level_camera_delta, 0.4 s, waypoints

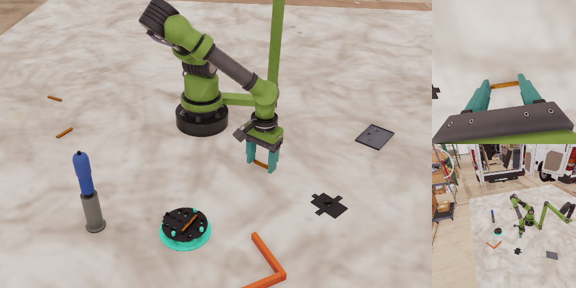R 123 758 955, 1 100 0, -78 1 63, 60. Camera 787, 0 59 81, 100 0 0

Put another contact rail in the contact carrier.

R470461469500524501490
